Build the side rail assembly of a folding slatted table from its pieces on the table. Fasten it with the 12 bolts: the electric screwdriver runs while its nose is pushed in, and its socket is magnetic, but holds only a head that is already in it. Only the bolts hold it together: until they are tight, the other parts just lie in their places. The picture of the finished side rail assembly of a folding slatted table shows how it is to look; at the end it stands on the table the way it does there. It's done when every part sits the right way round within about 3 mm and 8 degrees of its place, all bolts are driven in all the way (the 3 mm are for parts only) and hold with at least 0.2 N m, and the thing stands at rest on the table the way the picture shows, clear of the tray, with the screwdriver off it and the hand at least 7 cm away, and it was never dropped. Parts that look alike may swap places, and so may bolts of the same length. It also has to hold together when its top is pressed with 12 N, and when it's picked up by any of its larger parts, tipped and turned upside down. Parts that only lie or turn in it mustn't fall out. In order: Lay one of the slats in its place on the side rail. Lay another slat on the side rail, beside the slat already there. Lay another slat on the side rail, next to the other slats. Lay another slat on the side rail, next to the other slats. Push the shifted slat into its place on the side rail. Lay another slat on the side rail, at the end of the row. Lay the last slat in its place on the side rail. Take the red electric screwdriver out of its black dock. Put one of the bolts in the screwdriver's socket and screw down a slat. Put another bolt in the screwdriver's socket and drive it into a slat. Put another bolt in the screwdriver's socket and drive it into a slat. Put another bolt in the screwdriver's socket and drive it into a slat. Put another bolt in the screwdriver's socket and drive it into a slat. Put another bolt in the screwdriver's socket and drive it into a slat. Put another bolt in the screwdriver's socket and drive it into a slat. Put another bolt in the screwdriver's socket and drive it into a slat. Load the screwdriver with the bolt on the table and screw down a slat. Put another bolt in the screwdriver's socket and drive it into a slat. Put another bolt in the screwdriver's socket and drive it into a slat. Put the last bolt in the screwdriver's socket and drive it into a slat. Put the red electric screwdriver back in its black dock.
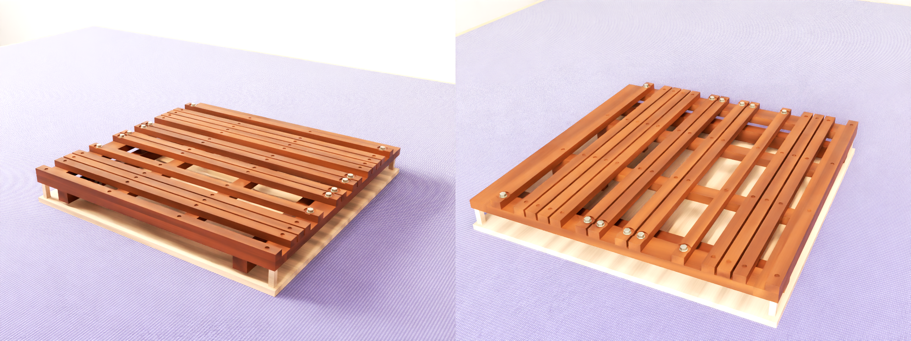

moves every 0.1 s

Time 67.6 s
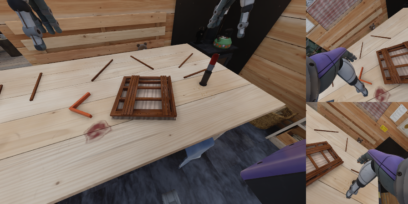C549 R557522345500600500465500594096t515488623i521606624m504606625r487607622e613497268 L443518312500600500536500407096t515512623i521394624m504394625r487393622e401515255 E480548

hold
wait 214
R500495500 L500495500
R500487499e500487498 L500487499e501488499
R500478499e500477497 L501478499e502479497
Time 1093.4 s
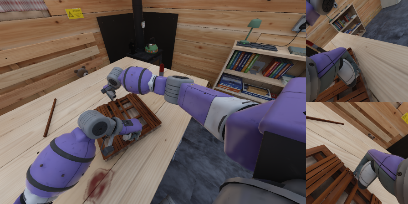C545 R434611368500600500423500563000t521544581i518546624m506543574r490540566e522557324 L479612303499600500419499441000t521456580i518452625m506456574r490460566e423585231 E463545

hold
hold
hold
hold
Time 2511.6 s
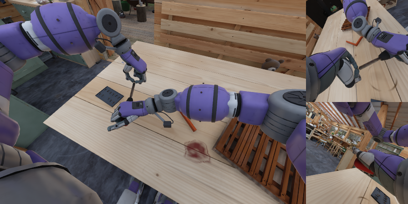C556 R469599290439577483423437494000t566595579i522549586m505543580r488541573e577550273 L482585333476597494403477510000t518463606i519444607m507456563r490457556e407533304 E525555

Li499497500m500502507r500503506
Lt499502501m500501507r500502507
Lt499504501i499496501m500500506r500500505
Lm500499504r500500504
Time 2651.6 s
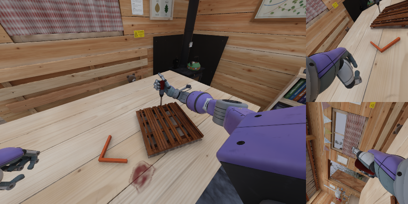C538 R502570383417465456456492589000t567594579i521546584m505541578r489538571e571564317 L403590277499600499491499400004t518467606i518439608m507456574r490460566e390538180 E462538

R500504500
R500506499
R500506499
R500506500 L501500500
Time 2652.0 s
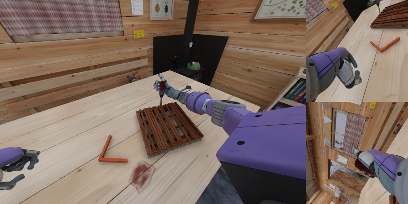C537 R503571383417465456456491589000t568594579i521546584m505541579r489538571e570564317 L403590277499600499491499400004t518467606i518439608m507456574r490460566e390538180 E462538

hold
R500505500
R500505500
hold
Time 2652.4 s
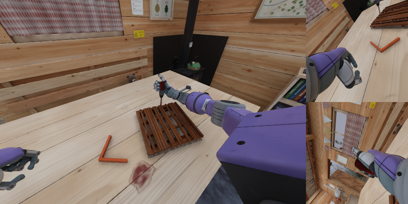C537 R502571383417465456456491589000t568594579i521546584m505541579r489538571e569564317 L403590277499600499491499400004t518467606i518439608m507456574r490460566e390538180 E462538

hold
R500505500
hold
hold
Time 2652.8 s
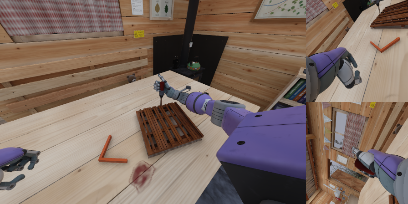C537 R502572383417465456456491589000t568594579i521546584m505541579r489538571e569564317 L403590277499600499491499400004t518467606i518439608m507456574r490460566e390538180 E462538

R501505501
hold
R500505500
R500505500
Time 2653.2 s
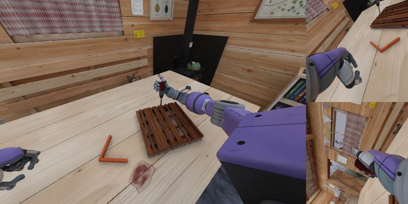C537 R502572383417465456456491589000t568594579i521546584m505541579r489538571e569565317 L403590277499600499491499400004t518467606i518439608m507456574r490460566e390538180 E462538

hold
hold
hold
R501505500
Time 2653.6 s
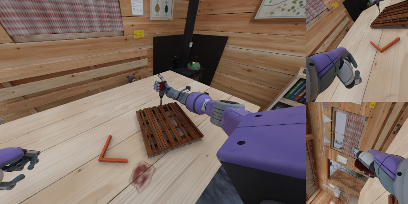C537 R502572383417465456456491589000t568594579i521546584m505541579r489538571e569565317 L403590277499600499491499400004t518467606i518439608m507456574r490460566e390538180 E462538

hold
hold
R500505501
hold
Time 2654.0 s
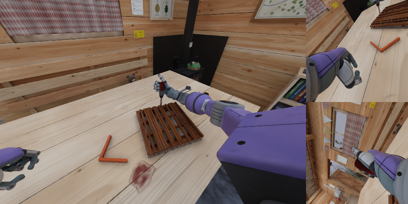C537 R502572383417465456456491589000t568594579i521546584m505541579r489538571e569565317 L403590277499600499491499400004t518467606i518439608m507456574r490460566e390538180 E462538

hold
R501505500
hold
hold
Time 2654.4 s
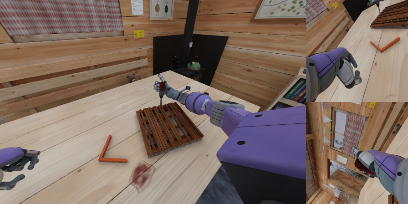C537 R502572383417465456456491589000t568594579i521546584m505541579r489538571e568565317 L403590277499600499491499400004t518467606i518439608m507456574r490460566e390538180 E462538

hold
R500505500
hold
hold
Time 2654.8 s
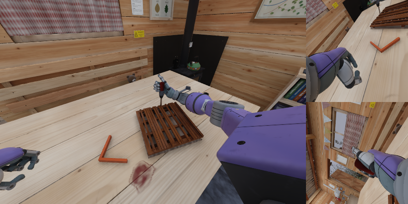C537 R502572383417465456456491589000t568594579i521546584m505541579r489538571e568565317 L403590277499600499491499400004t518467606i518439608m507456574r490460566e390538180 E462538

R501505500
hold
R501505501
hold
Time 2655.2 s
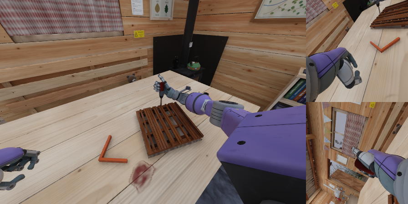C537 R502572383417465456456491589000t568594579i521546584m505541579r489538571e568565317 L403590277499600499491499400004t518467606i518439608m507456574r490460566e390538180 E462538

hold
R501505500
hold
R500505500
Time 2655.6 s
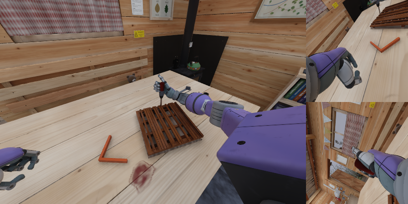C537 R502573383417465456456491589000t568594579i521546584m505541579r489538571e568565317 L403590277499600499491499400004t518467606i518439608m507456574r490460566e390538180 E462538

hold
hold
R501505500
hold
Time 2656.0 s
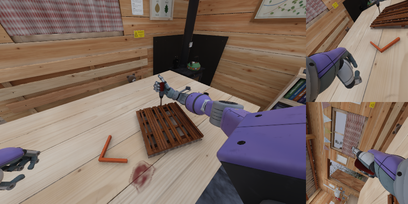C537 R502573383417465456456491589000t568594579i521546584m505541579r489538571e568565317 L403590277499600499491499400004t518467606i518439608m507456574r490460566e390538180 E462538

hold
hold
R501506501m500501492r500502493
Ri501498493
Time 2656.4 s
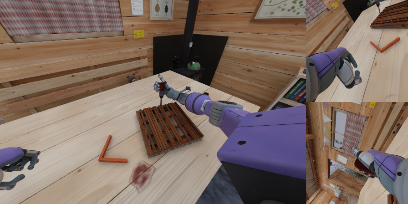C537 R502573383418465455455491589000t568594578i521545584m505540579r489537571e568565317 L403590277499600499491499400004t518467606i518439608m507456574r490460566e390538180 E462538

R500505500
hold
hold
hold
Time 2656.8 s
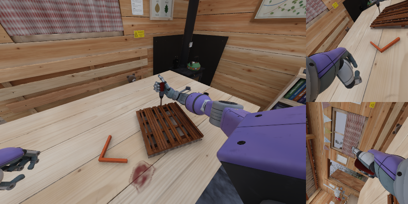C537 R502573383417466456456491589000t568594578i522545584m505540579r489537571e568565317 L403590277499600499491499400004t518467606i518439608m507456574r490460566e390538180 E462538

hold
hold
hold
hold
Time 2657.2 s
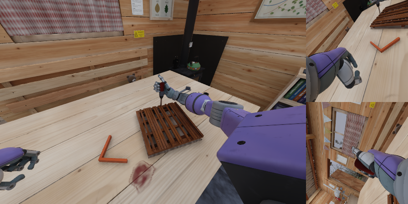C537 R502573383417466456456491589000t568594578i522545584m505540579r489537571e568565317 L403590277499600499491499400004t518467606i518439608m507456574r490460566e390538180 E462538

Re493515494
hold
hold
hold
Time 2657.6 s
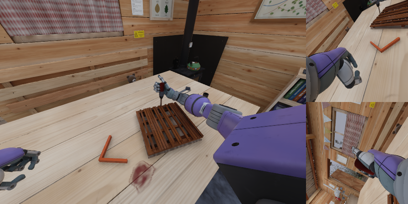C538 R504576386417466456456491589000t568594578i522545584m505540578r489537571e568571319 L404593281499600499491499400004t518467606i518439608m507456574r490460566e391540183 E462538

R501503500499499500500
R501500500499497500500
R501500499499495500500
R501500498499494500500
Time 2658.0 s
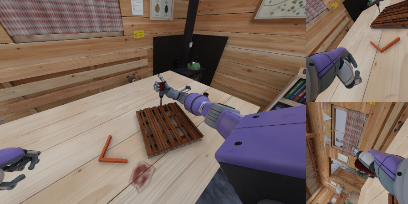C538 R504575385420465452451492587000t568594578i522545584m505540578r489537571e566570319 L404593281499600499491499400004t518467606i518439608m507456574r490460566e391540183 E462538

R501500499499497500500
R500501501499501500500
R500500501500503500500
R500499501
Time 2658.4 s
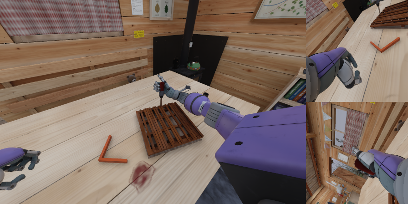C538 R504575385419465452452492587000t568594578i522545584m505540578r489537571e566570320 L404593281499600499491499400004t518467606i518439608m507456574r490460566e391540183 E462538

R500497501
R500496500
hold
hold
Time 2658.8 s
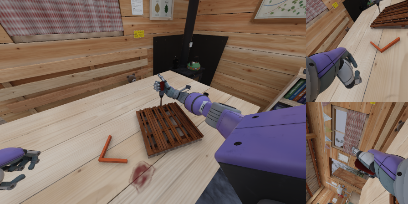C538 R504574385419465453452492587000t568594578i522545584m505540578r489537571e567570319 L404593281499600499491499400004t518467606i518439608m507456574r490460566e391540183 E462538

R500499500
hold
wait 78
R500498500 L498500498500498500500
R500491499 L494500491500493500500
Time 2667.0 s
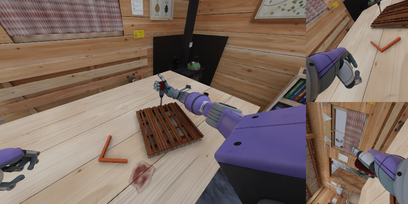C538 R504573386419465453452492587000t568594578i522545584m505540578r489537571e567570319 L403593280499600499493499400004t518467606i518439608m507456574r490460566e391540183 E462538

R500482498 L488501482500485500500
R499473493503500499500 L482501471501477501500
R496472484506501499500 L479502464501471502500
R490486470512502498500 L477502462501468502500
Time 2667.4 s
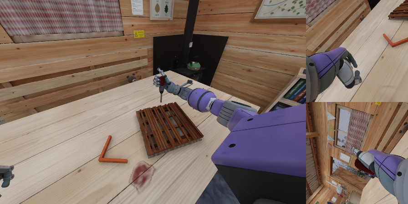C538 R503563381419468451453487587000t568594578i522545584m505540578r489537571e576566317 L395594267498600500529501404004t518467606i518439608m507456574r490460566e393539171 E462538

R485502457518502497500 L476502462501467501500
R483510451520501496500 L475502462501468501500
R483511448521500497500 L475502461501468501500i500499500
R484510447521499497500 L475502461501467501500
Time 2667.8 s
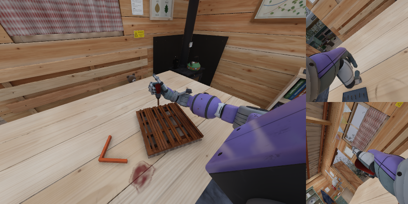C538 R495568360417487446453465581000t568594578i522545584m505540578r489537571e587567310 L385594251496600501569504428004t518467606i518439608m507456574r490460566e399536159 E462538

R485510448521498497500 L475501461501467501500
R483511447521497498500 L475502460501467502500
R482511448521496498500 L476504461501468502500
R483510449520495498500 L478513465501472501500
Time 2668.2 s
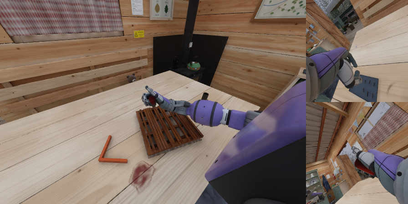C538 R488573338419506442449444565000t568594578i522545584m505540578r489537571e592567305 L374596235493600501594507467004t518467606i518438608m507456574r490460566e403534152 E462538

R483510449520494498500 L481522471501476500500
R482512448520493498500 L489530481501485500500
R483513449520492498500 L495532492500493501500
R484513448519491498500 L499533498
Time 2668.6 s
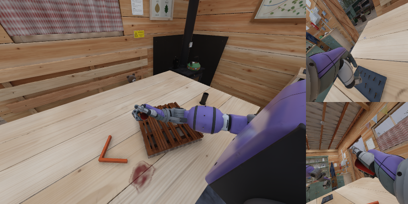C538 R481579315425525439442430542000t568594578i522545584m505540578r489537571e593569303 L370608228492600501599508486005t518467606i518438608m507456574r490460566e402535152 E462538

R485511449518491498500 L500530500
R484510448518490499500 L501526500
R483511446519488499500 L501522500
R481512447518487498500 L500512500
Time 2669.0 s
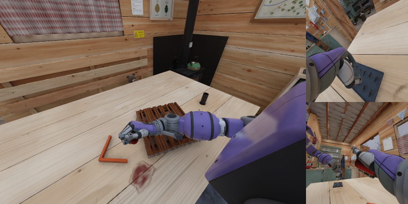C538 R474585293435542437437423513000t568594578i522545584m505540578r489537571e590571304 L370618228492600501599508486005t518467606i518438608m507456574r490460566e401539155 E462538

R481512449516487498500
R482512451516487499500
R482513450515487499500
R482513447515485498500
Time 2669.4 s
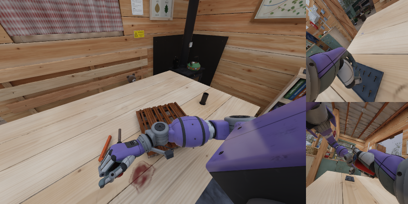C538 R467591271448556436437424485000t568594579i522545584m505540578r489537571e580575309 L370619228492600501599508486005t518467606i518438608m507456574r490460566e400539156 E462538

R482513445514484498500
R481513448513484498500
R480513449513484498500m500501492
R480513450512483498500
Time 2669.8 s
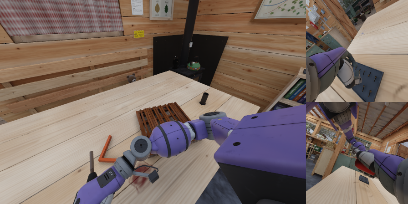C538 R460597249464569437443430457000t568594579i522545584m505540578r489537571e561578316 L370619228492600501599508486005t518467606i518438608m507456574r490460566e400539156 E462538

R480513449511482498500
R480513449510482498500
R481512449510482498500
R483511454508483498500
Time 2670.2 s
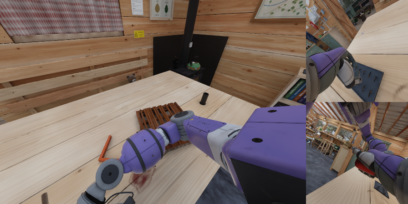C538 R452602227482577439456438435000t568594579i522545584m505540578r489537571e533579317 L370619228492600501599508486005t518467606i518438608m507456574r490460566e400539156 E462538

R485510459507485498500
R489508470505489498500
R492505480503493499500
R496502491502497500500
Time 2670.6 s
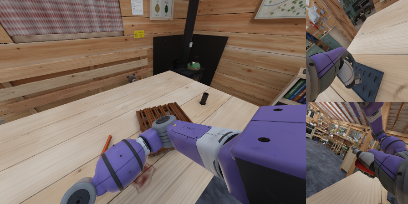C538 R449606216492580441464442426000t568594579i522545584m505540578r489537571e515579311 L370619228492600501599508486005t518467606i518438608m507456574r490460566e401539156 E462538

hold
hold
hold
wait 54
L500501500i500501500
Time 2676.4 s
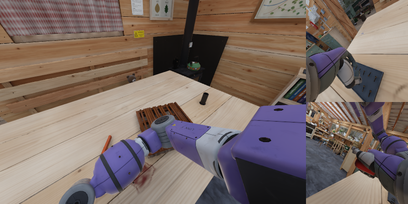C538 R448606216492581441465443426000t568594579i522545584m505540578r489537571e514579310 L370619228492600501599508486005t518467606i518438608m507456574r490460566e400539156 E462538

L500505501500500501500
L500511502501500503500t500499501
L500516502501500505500
L500517502501500506500t500499500
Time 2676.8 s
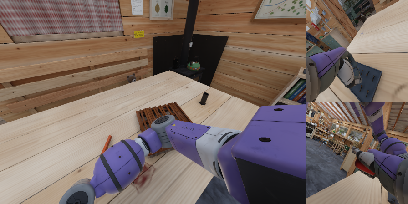C538 R448606216492581441465443426000t568594579i522545584m505540578r489537571e514579310 L370622229488599502598512486004t518467607i518439608m507456574r490460566e400541157 E462538

L501515502501500505500
L500512500e496504507
L500509500
L499506500
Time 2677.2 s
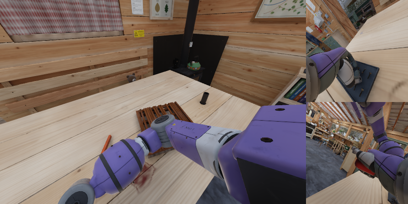C538 R448602212492581441465443426000t568594579i522545584m505540578r489537571e513576308 L369624226484599503598516486003t518466606i518439608m507456574r490460566e398540157 E462538

L500506499
L500506500
L501504500
L501504499499500500500
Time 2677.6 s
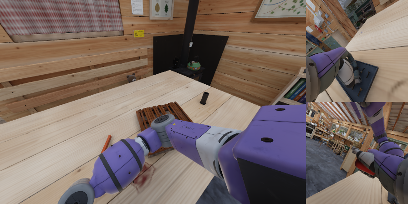C537 R448602212492581441465443426000t568594579i522545584m505540578r489537571e513576308 L369626226484599503598516486002t517465605i518439608m507456574r490460566e397541158 E462538

Lt500502502
Lt500502502
hold
Lt500503503
hold
Lt500504503
Lt501503503i500501500
Lt500501501i500502499
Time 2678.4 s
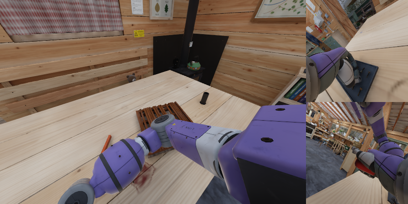C538 R448602212492581441465443426000t568594579i522545584m505540578r489537571e513576308 L369626226484599502598516486002t517465605i518439608m507456574r490460566e397541158 E462538

Lt500498499i500504498m500500498r500500498
Lt501495498i501506497m500500497r500500497
Lm500500497
L499503500m500500497r500500497
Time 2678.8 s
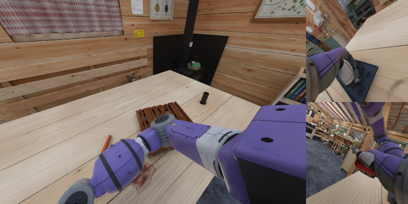C538 R448602212492581441465443426000t568594579i522545584m505540578r489537571e513576308 L369626225484599502598516486000t518462604i519445605m507456571r490460564e397541158 E462538

Lt500497500i500502500m500500497r500500497
Lt500497500i500502500m500500497
Lt500498500m500500497r500499497
Lt500499501i500501501m500500497
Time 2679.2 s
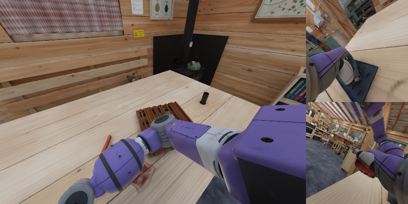C538 R448602212492581441465443426000t568594579i522545584m505540578r489537571e513576308 L369626226484599502598516486000t518460604i519446605m507456567r490460560e397541158 E462538

Lm500499498
Lt500498500r500499500
Li500502499m500500501
Lt501497499i501503498m500500501r500499500
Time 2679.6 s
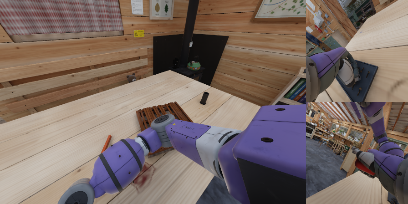C538 R448602212492581441465443426000t568594579i522545584m505540578r489537571e513576308 L369626226484599502598516486000t517460605i519446607m507456566r490458559e397541158 E462538

Lt501496499i501504498m499500500r500499499
Lm500500498r500499498
Li501505498
Lt501496498m500499498r500500498
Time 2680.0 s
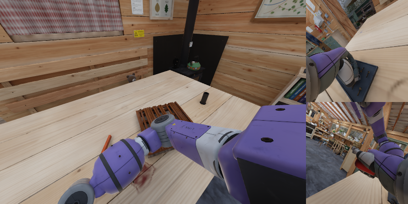C538 R448602212492581441465443426000t568594579i522545584m505540578r489537571e513576308 L369626226484599502598516486000t518460605i519446607m507456565r490457557e397541158 E462538

Lm500499498
Lt501495499i500505497
hold
hold
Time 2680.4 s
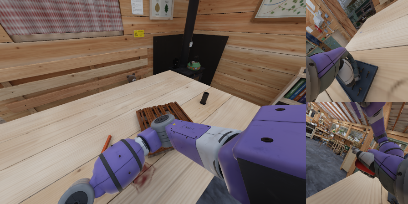C538 R448602212492581441465443426000t568594579i522545584m505540578r489537571e513576308 L369626226484599502598516486000t517459605i519446607m507455563r490457556e397541158 E462538

L500502499t501498500i501503498m500500501
L500500499m500501502r500500502
L500498499m500501503r500501502
L500496500m500501503r500501502
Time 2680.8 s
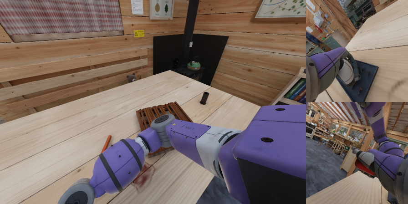C538 R448602212492581441465443426000t568594579i522545584m505540578r489537571e513576308 L369625225484599502598516486000t518459605i519446607m507456565r490458558e398541157 E462538

R500499500501500501500 L500494500
L500493501t500497499i500504498
L500493501t500496498i500505497m500500499
R500500501 Li501505497m500499498r500499499
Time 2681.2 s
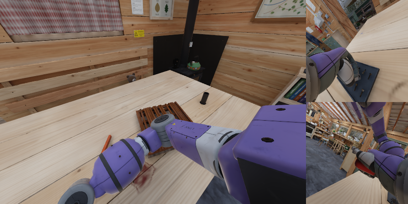C538 R448602212492581442465443426000t568594579i522545584m505540578r489537571e513576308 L369623226484599502598516486000t518459605i519447607m507456566r490458558e398540157 E462538

Lt501495498i501506496r500499498
Lm500499498
hold
hold
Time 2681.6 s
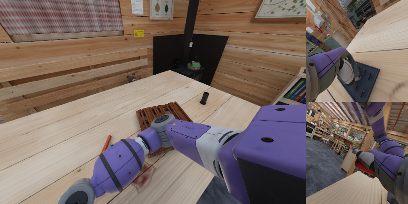C538 R448602212492581442465443426000t568594579i522545584m505540578r489537571e513576308 L369623226484599502598516486000t518459605i519447607m507455563r490457556e398540156 E462538

Lm500500499r500499499
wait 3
E506501
E524502
E553504
E586507
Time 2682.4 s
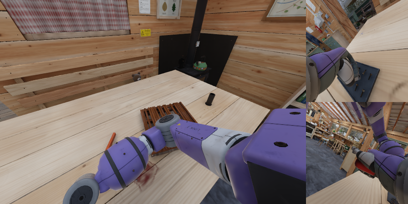C538 R446607217489581442461443428000t568594579i522545584m505540578r489537571e516580308 L368627234484599503597516481000t518459605i519447607m507455563r490456556e393544164 E467538

E616509
E639511
E651511
E654511
